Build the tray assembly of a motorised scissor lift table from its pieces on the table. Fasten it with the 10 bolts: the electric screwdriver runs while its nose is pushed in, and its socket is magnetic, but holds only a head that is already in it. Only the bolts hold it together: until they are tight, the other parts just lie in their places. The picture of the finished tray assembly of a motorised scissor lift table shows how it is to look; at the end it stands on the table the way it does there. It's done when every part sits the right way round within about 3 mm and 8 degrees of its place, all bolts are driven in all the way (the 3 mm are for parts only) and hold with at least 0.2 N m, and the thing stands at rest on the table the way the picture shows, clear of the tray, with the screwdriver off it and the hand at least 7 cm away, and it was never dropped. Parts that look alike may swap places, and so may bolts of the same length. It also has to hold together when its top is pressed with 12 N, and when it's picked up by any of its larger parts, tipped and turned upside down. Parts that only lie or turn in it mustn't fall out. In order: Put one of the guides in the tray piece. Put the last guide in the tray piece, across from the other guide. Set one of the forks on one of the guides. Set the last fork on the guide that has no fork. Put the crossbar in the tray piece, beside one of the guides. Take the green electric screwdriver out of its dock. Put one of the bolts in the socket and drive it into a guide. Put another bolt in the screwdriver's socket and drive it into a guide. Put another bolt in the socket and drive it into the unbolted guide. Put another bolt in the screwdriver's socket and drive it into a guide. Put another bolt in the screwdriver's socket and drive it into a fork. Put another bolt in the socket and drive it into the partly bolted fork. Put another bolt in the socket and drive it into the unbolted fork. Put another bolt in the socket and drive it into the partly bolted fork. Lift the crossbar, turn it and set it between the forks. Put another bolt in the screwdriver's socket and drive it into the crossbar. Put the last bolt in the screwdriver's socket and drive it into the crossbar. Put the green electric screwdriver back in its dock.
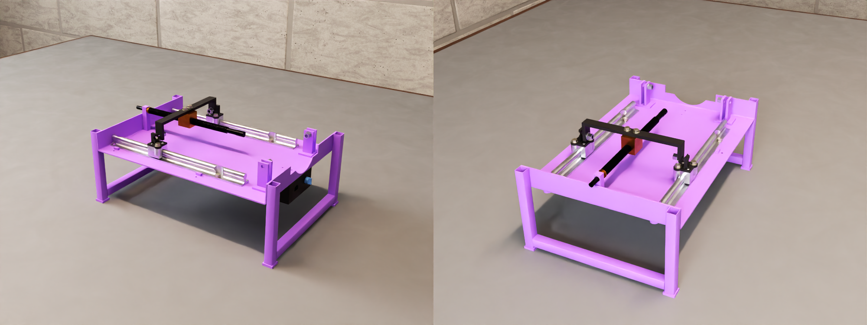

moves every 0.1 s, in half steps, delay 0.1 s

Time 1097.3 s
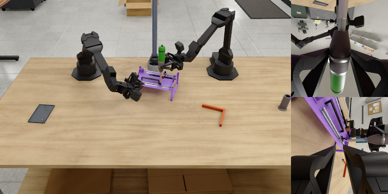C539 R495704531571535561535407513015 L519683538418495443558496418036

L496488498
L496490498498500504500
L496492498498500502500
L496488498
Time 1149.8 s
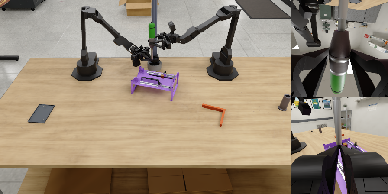C539 R506696580570512429428504430002 L504667578404496472529497404036

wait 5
L504456500
L502464500
R502480500498500494500 L498476500496500506500
R504470500498500490500 L496494500498500502500
R506458502496500488500 L496512500498502496500
R508454502 L496516500498502494500
R508452502496498486500 L496516500
R508452502496498486500
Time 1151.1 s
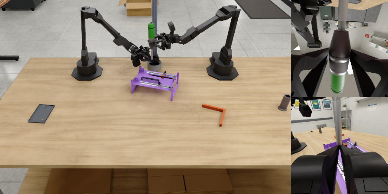C539 R506696580569512429428504431001 L504668578404498473528495404036

R508454502 L498508498
R508462504496498490500 L498494500502500502500
R506472502498498494500 L500482500500500506500
R504474502 L500478500
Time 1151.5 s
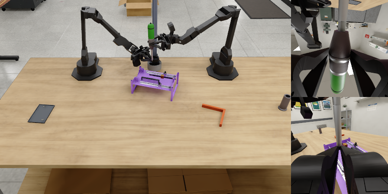C539 R506696580570512429428505431002 L504668578404498472528495404036

hold
hold
hold
hold
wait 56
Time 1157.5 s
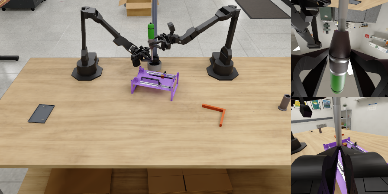C539 R506696580570512429428505430002 L504668578404498472528495404036

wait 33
R504474502 L500474502498500506500
R504480500498500494500 L502464502496500510500
R504482498500500494515 L502458500
R504482498500500494513
hold
hold
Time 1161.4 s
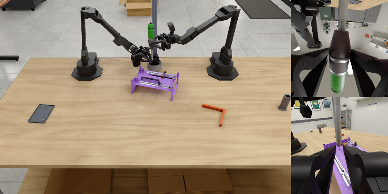C539 R506696579570512429428506431015 L504668578404497472528495404036

R496482506
R483482519 L502462500
R463482529504502494500
R443484534510504492500
R429490518525512483500 L504466492496498510500
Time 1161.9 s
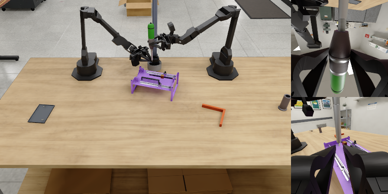C539 R502696583569513429428507431015 L504668578404497472528495404036

R418502491543524475500 L505478478498494508500
R411512465559534466500 L510486456498490508500
R408520453569540460500 L516494433498484508500
R412524455571542458500 L525500411498480508500
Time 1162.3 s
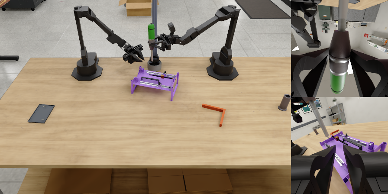C539 R489700580561525424422536449015 L505669573405497469531495405036

R423524463565540460500 L532502395498476508500
R437520474553532464500 L540504387498474508500
R451514482539526473500 L546504384498472510500
R468506489525518481500 L544504394498474510500
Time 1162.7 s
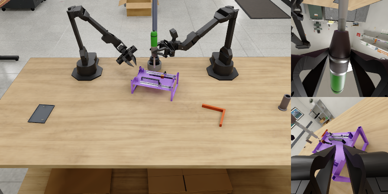C539 R478704575551538423424562480015 L510673556410496456544495410036

R482500495514510488500 L541502411498478510500
R494494498 L534504431496482508500
R500492498 L526508451
R504490498500500496500 L517514471496492506500
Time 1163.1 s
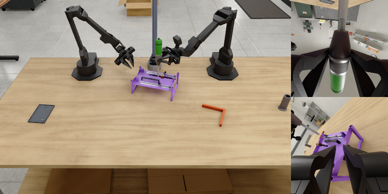C539 R475706574550541423426566487015 L516677544416494446554496416036

L510516486
L504508496
L500496500
L500480500
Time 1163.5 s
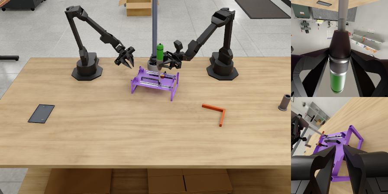C539 R475706574549541423426566487015 L517682542417495445555496417036

L500466500494500508500
L500462502
L500460502
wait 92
L498466500
L496474502494502506500
L494478502
hold
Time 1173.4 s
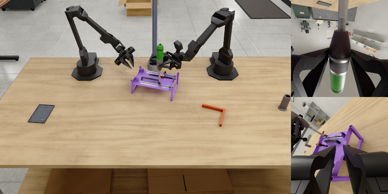C539 R475706574550541423426566487015 L517683542416494445555496416036

L494480500
L496480498
L496482498496500506500
L496482498496500504500
